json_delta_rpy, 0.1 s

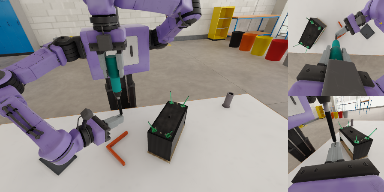R 438 -82 977, -46 87 -21, 88 47 0, 2. L 432 -72 1168, 1 0 -100, -33 -94 0, 37. Base. Camera 824 -102 1334, -79 25 -56, 33 94 -4

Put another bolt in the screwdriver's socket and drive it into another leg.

{"right": {"grip": 0.00}, "left": {"position": {"x": 0.1, "y": -0.4, "z": -0.2}, "rotation": {"roll": 0.0, "pitch": 0.0, "yaw": -2.0}, "grip": 0.00}}
